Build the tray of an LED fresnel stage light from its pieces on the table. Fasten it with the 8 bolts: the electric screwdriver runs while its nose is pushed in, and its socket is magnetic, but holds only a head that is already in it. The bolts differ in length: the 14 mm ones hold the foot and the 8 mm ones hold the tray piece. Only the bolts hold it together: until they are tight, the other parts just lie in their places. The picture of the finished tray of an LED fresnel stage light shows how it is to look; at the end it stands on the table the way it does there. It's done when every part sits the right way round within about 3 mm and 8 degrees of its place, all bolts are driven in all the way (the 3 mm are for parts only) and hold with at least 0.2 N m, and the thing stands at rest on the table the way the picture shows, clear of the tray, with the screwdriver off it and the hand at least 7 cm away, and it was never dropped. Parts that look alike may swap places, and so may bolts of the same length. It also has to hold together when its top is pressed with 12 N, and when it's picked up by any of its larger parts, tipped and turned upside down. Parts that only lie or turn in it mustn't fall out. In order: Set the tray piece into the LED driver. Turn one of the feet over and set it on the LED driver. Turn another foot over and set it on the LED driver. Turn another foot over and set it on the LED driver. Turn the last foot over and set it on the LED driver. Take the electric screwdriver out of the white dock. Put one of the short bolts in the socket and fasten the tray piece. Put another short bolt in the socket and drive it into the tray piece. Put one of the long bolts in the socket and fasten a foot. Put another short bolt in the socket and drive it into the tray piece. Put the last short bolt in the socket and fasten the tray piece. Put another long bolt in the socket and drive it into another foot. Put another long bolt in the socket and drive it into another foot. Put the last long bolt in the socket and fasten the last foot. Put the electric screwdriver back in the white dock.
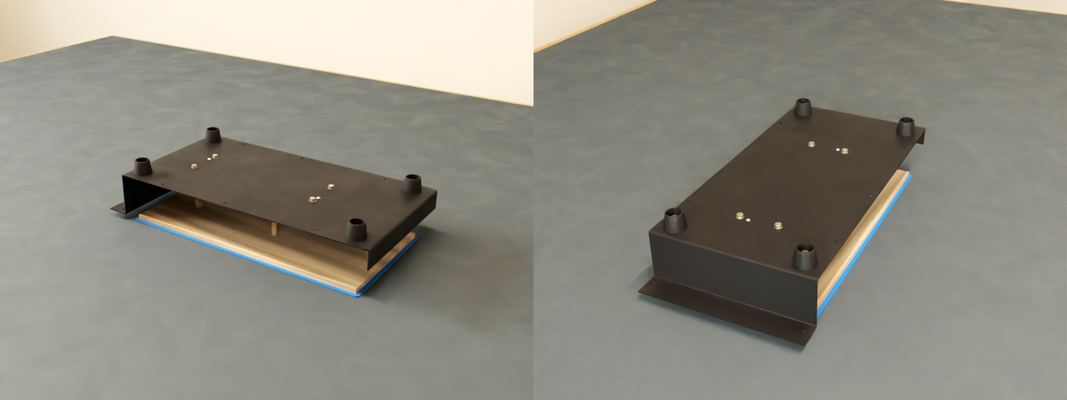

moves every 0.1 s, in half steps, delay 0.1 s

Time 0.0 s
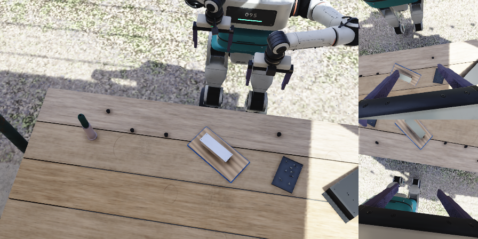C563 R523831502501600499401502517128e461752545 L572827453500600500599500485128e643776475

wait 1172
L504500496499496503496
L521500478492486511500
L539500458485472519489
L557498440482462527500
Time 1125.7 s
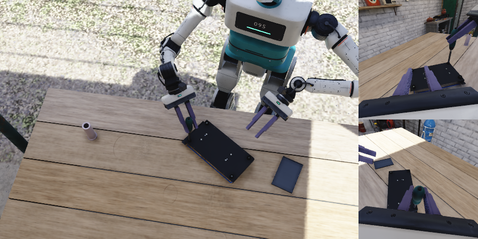C563 R500861422535568435412502453031e476860527 L562865418431542441434499575040e681825448

R500500500500500500500
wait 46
R503500501
hold
R503500501
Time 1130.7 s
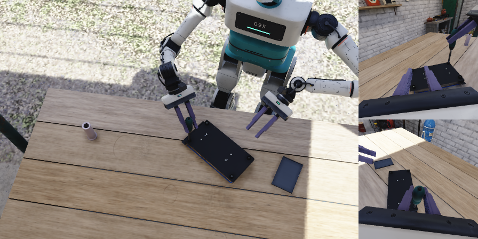C563 R501862422535568435412502453031e476860527 L562864418431542441434499575040e681825448

R503500501
hold
R499500503
R496500502
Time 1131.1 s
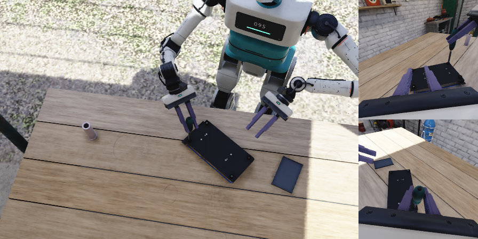C563 R501862422535568435412501453031e476860527 L562864418431542441434499575040e681825448

R496500500
R496500497
R498500496
R501500497
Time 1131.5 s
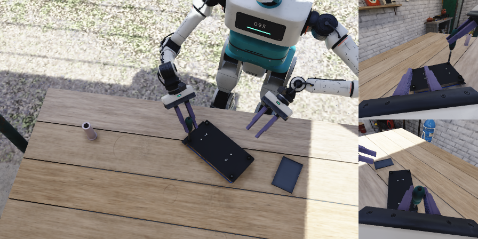C563 R500862422536567435412502453031e476860527 L562864418431542441434499575040e681825448

R504500498
hold
R501500502
hold
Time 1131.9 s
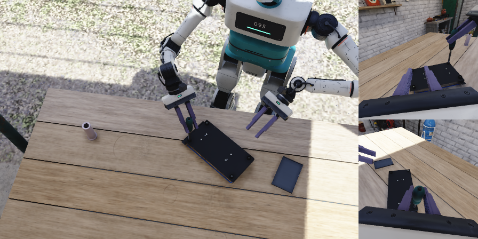C563 R501862421535568436412502453031e476860527 L562864418431542441434499575040e681825448

hold
hold
hold
Re475482513
hold
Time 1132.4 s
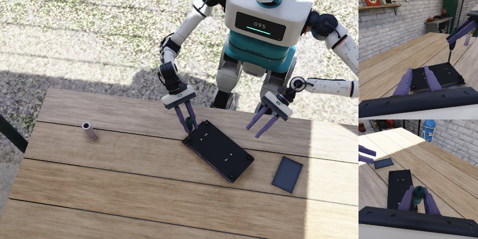C563 R501862422535568435412501453031e474858528 L562864418431542441434499575040e681825448

hold
hold
hold
hold
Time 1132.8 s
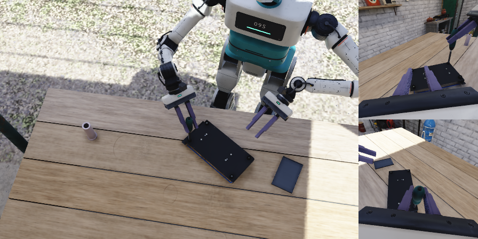C563 R501862422535568435412501453031e473858528 L562864418431542441434499575040e681825448

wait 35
R500504500
R500510500
R500512500
R499514498
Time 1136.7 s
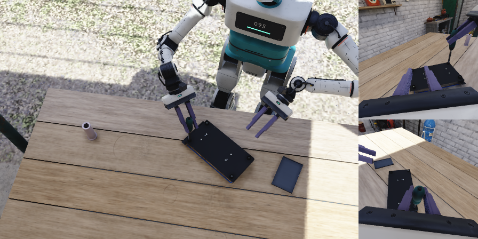C563 R501862422535567435412501453031e473858529 L562864418431542441434499575040e681825448

R499514498
R499514498
hold
hold
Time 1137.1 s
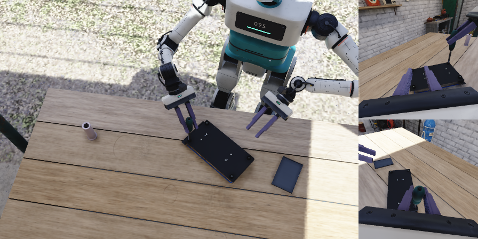C563 R500863422535567435412502453031e473858529 L562864418431542441434499575040e681825448

hold
R500512500
hold
hold
